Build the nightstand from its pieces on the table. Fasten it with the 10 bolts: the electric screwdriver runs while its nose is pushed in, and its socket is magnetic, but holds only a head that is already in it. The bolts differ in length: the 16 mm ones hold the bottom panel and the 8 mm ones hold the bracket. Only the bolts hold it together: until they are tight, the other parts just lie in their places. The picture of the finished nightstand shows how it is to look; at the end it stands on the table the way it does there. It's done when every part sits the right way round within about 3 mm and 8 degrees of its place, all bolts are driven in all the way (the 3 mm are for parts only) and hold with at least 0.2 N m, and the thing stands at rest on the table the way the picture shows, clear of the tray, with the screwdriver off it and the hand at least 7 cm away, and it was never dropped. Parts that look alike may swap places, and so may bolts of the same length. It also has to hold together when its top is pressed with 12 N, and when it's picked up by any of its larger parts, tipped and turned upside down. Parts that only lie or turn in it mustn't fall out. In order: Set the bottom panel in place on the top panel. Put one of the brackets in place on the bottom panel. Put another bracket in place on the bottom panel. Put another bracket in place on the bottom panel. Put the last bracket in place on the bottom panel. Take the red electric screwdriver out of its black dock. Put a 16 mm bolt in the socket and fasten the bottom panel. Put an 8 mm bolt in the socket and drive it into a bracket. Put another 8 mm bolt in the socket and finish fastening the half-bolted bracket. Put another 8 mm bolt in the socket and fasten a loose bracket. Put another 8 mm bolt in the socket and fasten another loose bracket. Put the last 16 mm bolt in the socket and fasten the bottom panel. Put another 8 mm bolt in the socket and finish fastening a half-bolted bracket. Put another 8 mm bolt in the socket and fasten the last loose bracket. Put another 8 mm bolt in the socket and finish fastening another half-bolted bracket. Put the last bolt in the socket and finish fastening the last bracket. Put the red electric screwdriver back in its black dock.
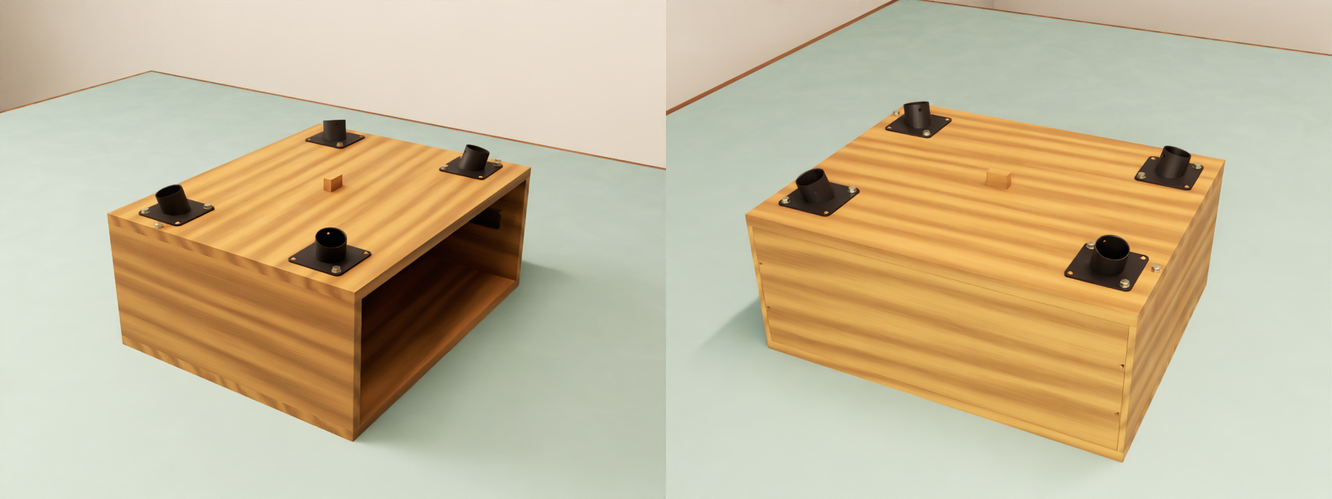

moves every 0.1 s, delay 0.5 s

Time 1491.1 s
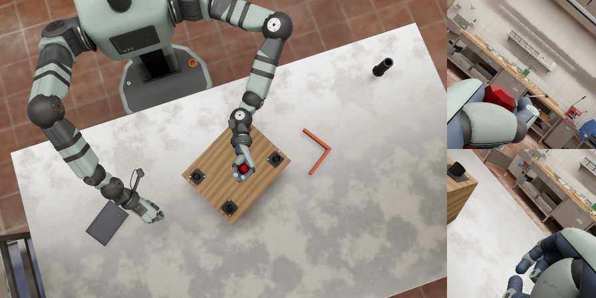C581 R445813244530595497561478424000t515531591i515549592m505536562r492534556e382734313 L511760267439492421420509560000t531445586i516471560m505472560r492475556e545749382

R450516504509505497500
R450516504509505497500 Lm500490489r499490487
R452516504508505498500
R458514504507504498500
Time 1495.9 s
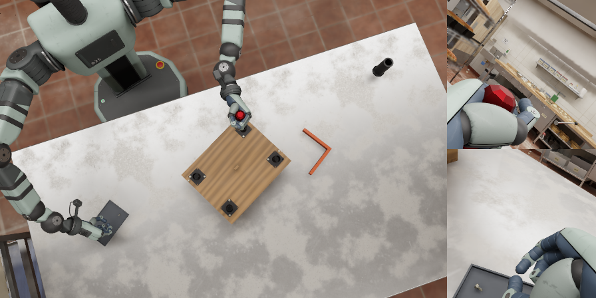C581 R396837233535588533565503424000t515531591i515549592m505536562r492534556e341750286 L511757301462492408407510537000t530447586i516471560m505472559r493475556e514751422

hold
Lm499490489
hold
hold
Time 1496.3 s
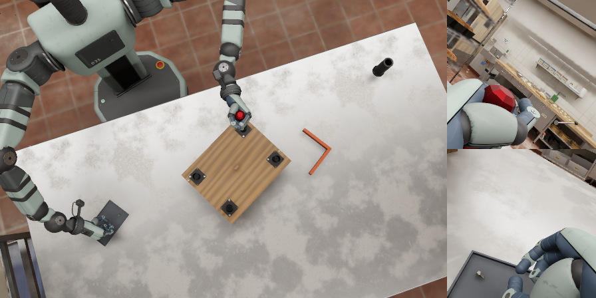C581 R396843233535588533565503424000t515531591i515549592m505536562r492534556e341755285 L511757301462492408408510537000t530447586i516471560m505472559r492475556e514751422

hold
hold
hold
Li502491487m500490490
hold
Lm501490489
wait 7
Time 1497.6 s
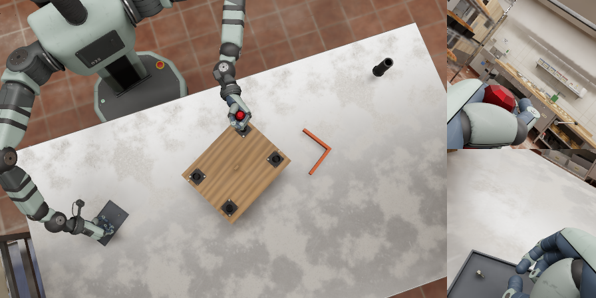C581 R396843233535588533565503424000t515531591i515549592m505536562r492534556e341756284 L511757301462492408408510537000t530447586i517471560m505472560r492475556e514751422

hold
hold
hold
hold
hold
hold
Li501491487
hold
hold
hold
Lm499490489
Li502491487
hold
hold
hold
hold
Lm501490489
hold
hold
hold
hold
hold
hold
hold
hold
Lr500490488
hold
hold
hold
hold
hold
Lm499490489
Lr499490488
hold
hold
hold
hold
hold
Lm501490490
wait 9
Lm500490489
hold
hold
Lr499490488
hold
hold
hold
hold
Lm499490489
Li502491488
hold
hold
R500500502500501500500
R502501504500502500500
R505504507500504500500
R509507511500507499500 Lm501491489
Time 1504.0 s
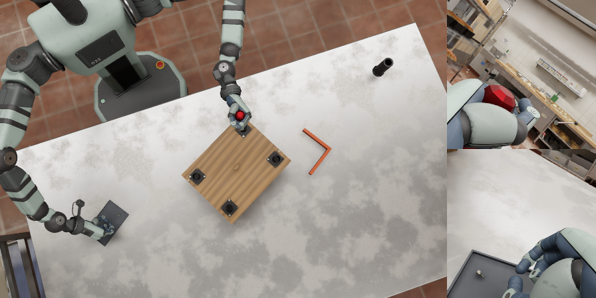C581 R396843233535588533565503424000t515531591i515549592m505536562r492534556e341756284 L511757301462492408408510537000t530446586i516471560m504472560r493475556e514751422

R511509513500508499500
R511510512500507500500
R508510509500506500500
R504509505
R501507503
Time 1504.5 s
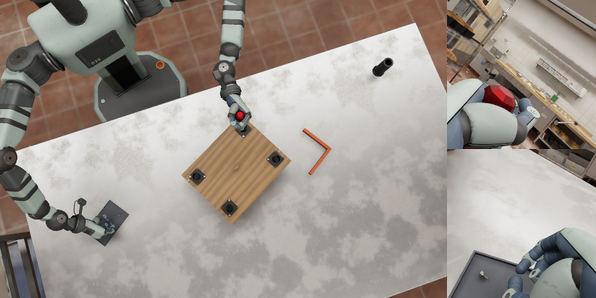C581 R397844234536587533563503423000t515531591i515549592m505536562r492534556e342755285 L511757301462492408408510537000t530446586i516471560m504472560r493475556e514751422

R500504501
R499502501
R499501501 Lr499490487
hold
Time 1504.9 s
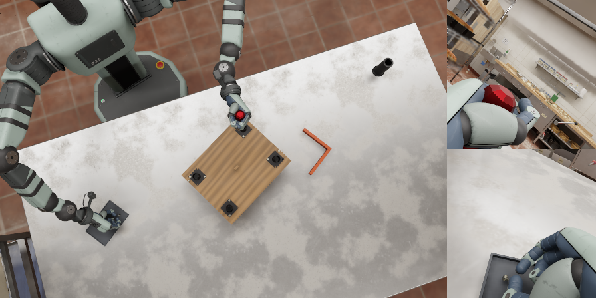C581 R401848239540587529555503416000t515531591i515549592m505536562r492534556e344754284 L511757301462492408407510537000t530446586i517471560m505472559r493475556e514751422

hold
Ri500499500 Lm500490489
hold
hold
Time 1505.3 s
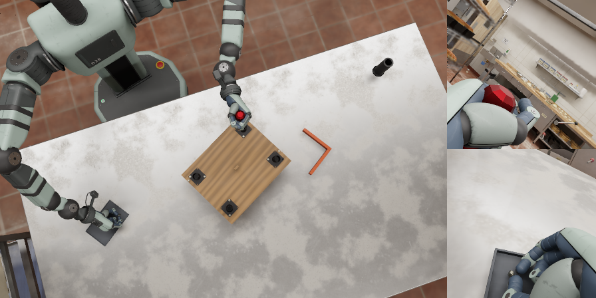C581 R402851239540587528553503415000t515531591i515549592m505536562r492534556e344756284 L511757301462492408408510537000t530446586i517471560m505472559r493475556e514751422

Li501491487
Rt500499500
hold
Rt499499500
hold
Ri500500501
Lr499490488
hold
Ri500501500
Lm499490490
Rt500503500i500496500
Rt500505500 Li502491487
Ri500495500
Rt500504500 Lm500490489
Rt500500499i500499499
Rt501502498i501497498m500500498r500500498 Lm501490489
Rm500500497
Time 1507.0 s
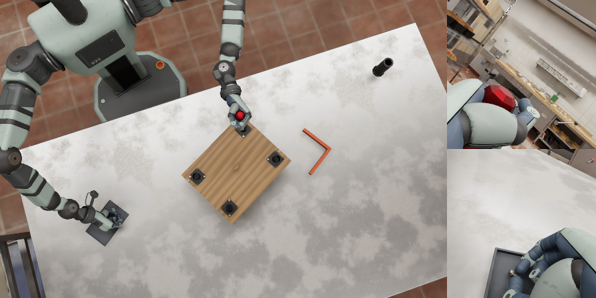C581 R402851239540587528553503415000t514531590i516548592m505536562r492534556e344756284 L511757301462492408408510537000t530446586i516471560m504472560r492475556e514751421

Ri501496498r500500497
Rt500503499m500500497
Rm500500497r500500498
Rr500500498
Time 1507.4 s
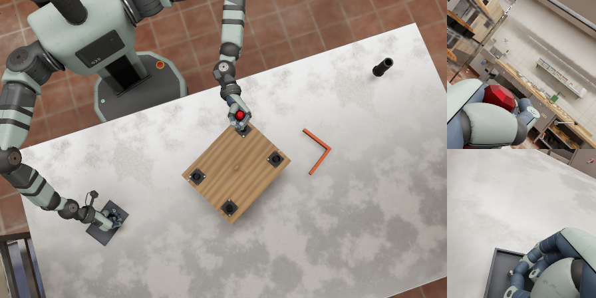C581 R402851239540587528553503415000t514534591i516545592m505536562r492534556e344756284 L511757301462492408408510537000t530446586i516471560m504472560r492475556e514751421

Rr500500498
Rm500501499
Rr499501498
Li502491488
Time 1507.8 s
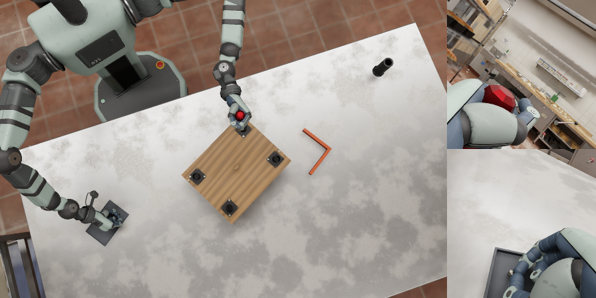C581 R402851239540587528553503415000t515533590i516544592m505536559r492534553e344756284 L511757301462492408408510537000t530446586i516471560m505472560r492475556e514751421

hold
Lr500490488
hold
hold
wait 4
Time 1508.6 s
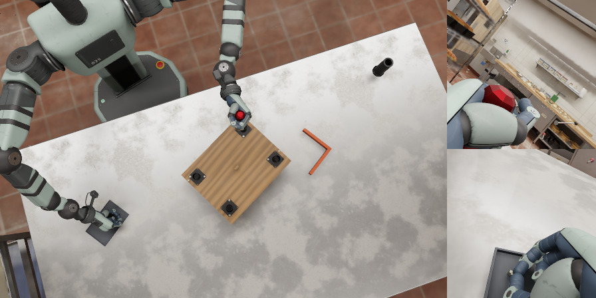C581 R402851239540587528553503415000t515533590i516544592m505537556r491535549e344756284 L511757301462492408408510537000t530446586i517471560m505472560r493475556e514751422

hold
Lr499490488
Lm499490489
hold
Li502491487
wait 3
Lm500490489
hold
hold
Lm501490489
hold
hold
L498499500
L496500498500500501500
R500499501 L492502495499500504500
R500497501 L485504490498501507500
R499495501 L479507484498501509500i501491487r499490487
R499491501 L473510478497501512500
R499486502 L468513474495501515500
R500478503500500499500 L464514472495501517500
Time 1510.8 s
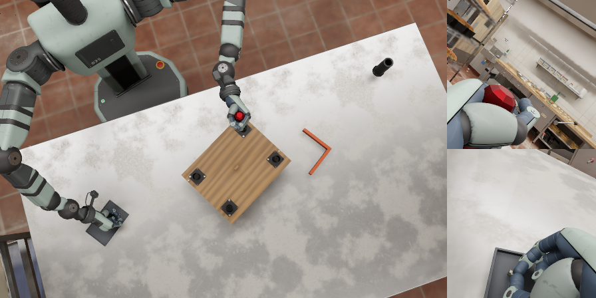C581 R402851239540587528553503415000t515533590i516544592m505537556r491535549e344756284 L510757300463491408407509537000t530446586i517471560m505472560r493475556e514751421

R500472504501500498500 L462514471495501518500m500491489
R500466505502500497500 L462513471495501518500
R500463506503500497500t501503498 L463514471495501517500
R501461508503500496500 L463514471495501517500m499490489e480524452
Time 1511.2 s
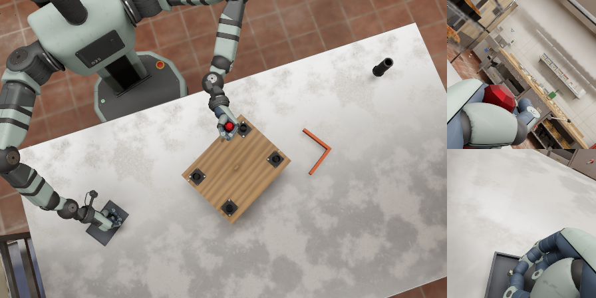C581 R402849239540587528553503415000t515533590i516544592m505537556r491535549e344755284 L501761292463481409408495538000t530446586i516471560m505472560r493475556e514751410

R501462509503500496500e487480510 L463514471494501518500
R501467507502500497500 L463514472494501518500e473526458
R500475506502500498500 L463515472495501517500
R501480504501500498500 L463512471495501517500i502491487r499490488
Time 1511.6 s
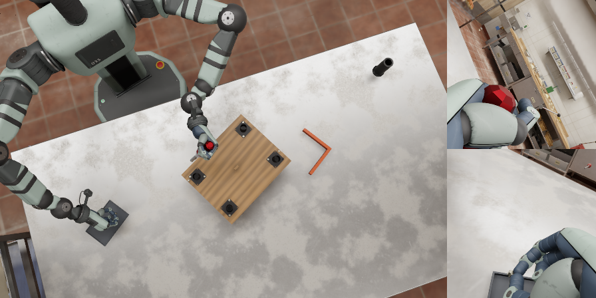C581 R402837241543585530553502415000t515533590i516544592m505537556r491535549e340746287 L485767279469465412413474541000t530446586i516471560m505472559r493475556e510755389

R500488504501500499500i500497499 L463515471495501518500
L464513473495501517500
L466513476496501515500m501490490
L470512481497501512500
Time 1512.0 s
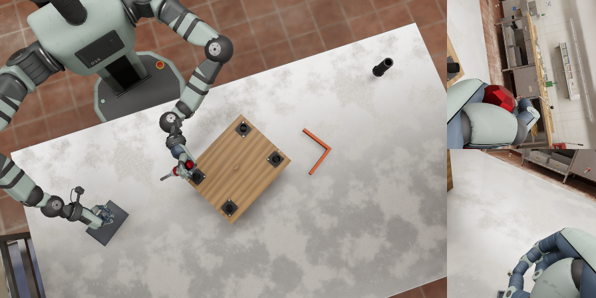C581 R403822243547582532553503415000t515533590i516544592m505537556r491535549e335737291 L469773266479450416423456546000t530446586i516471560m504472559r492475555e500766369

L474509485498501509500
L480506491499501505500
L486504495500500503500
L492503498
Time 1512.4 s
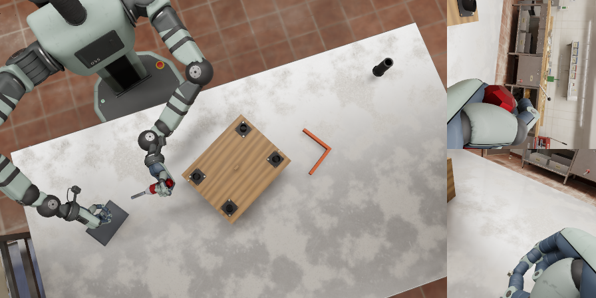C581 R403818244549581533553503415000t515533590i516544592m505537556r491535549e333734293 L456778255490441420435443550000t530446586i516471560m504472559r492475556e484776355

L495501500i502491488
hold
hold
L500499502500501501500
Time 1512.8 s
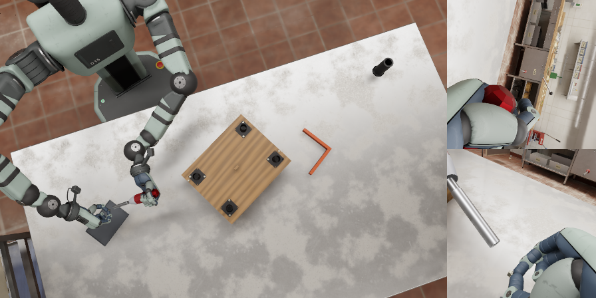C581 R403818244549581533553503415000t515533590i516544592m505537556r491535549e333734293 L444783247498437422444436553000t530446586i516471560m505472560r492475556e471783349

hold
hold
Lm499491489
hold
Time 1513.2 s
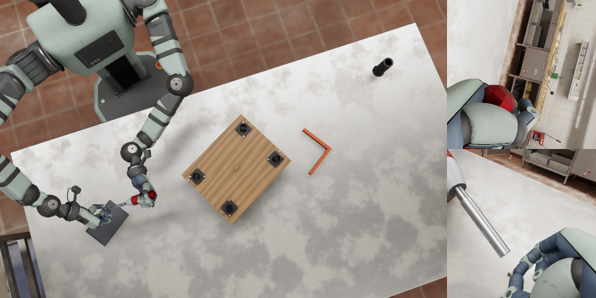C581 R403818244549581533553503415000t515533590i516544592m505537556r491535549e333734293 L442784246498437422444436553000t530446586i516471560m505472560r492475556e468784348

Ri501497498
L501498502
hold
Rt500503498
Lm500490489
hold
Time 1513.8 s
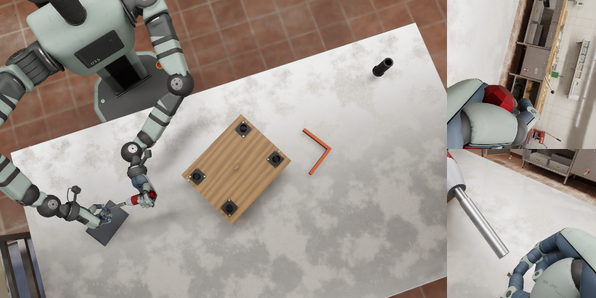C581 R403818244549581533553503415000t515533590i516544592m505537556r491535549e333734293 L441784246498437422445435553000t530446586i516471560m504472559r492475556e468784348

hold
hold
Lm501490489
hold
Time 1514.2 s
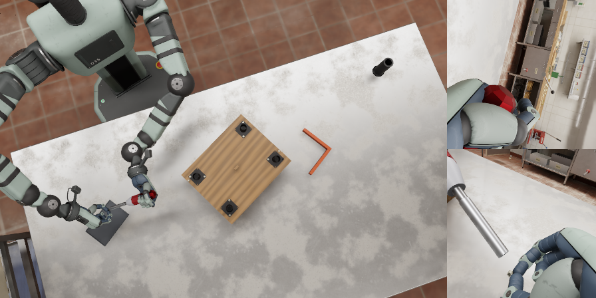C581 R403818244549581533553503415000t515533590i516544592m505537556r491535549e333734293 L442784246498437422445436553000t530446586i516471560m504472559r492475556e468784348

hold
hold
hold
hold
L500498502
hold
Lm500490490
hold
hold
hold
hold
Lm499490489r500490488
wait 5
Lr499490488
hold
Li502491487m500491489
hold
hold
Lm501490489
hold
hold
hold
hold
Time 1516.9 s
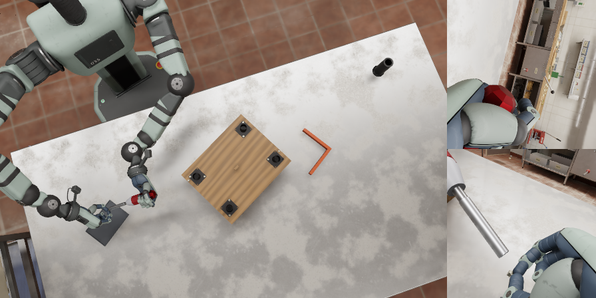C581 R403818244549581533553503415000t515533590i516544592m505537556r491535549e333734293 L442784246498437422445436553000t530446586i517471560m505472559r493475556e468784348

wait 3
Lm500490489
R500498502500500499500
R500498502501500498500
R500499501502500497500 Lm499490489
R500499501503500495500 Li501491487
R499498501504500493500
R499499501506500491500 Lr499490488
R499499502507500490500
R499499502507501490500
R499498502507501489500
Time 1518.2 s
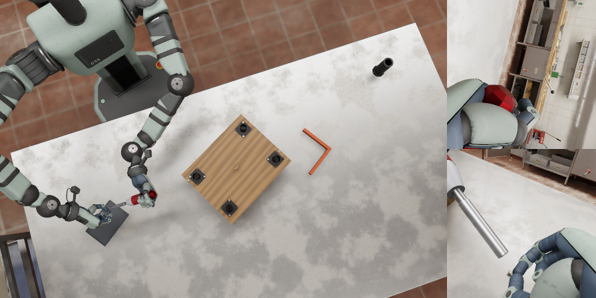C581 R403818244551579535553503415000t515533590i516544592m505537556r491535549e332735293 L442784247498437422445436553000t530446586i517471560m505472559r493475556e468784348

R499498502507500489500
R499498502507500489500
R500498502508500489500 Lm501490490
R500498502508500489500
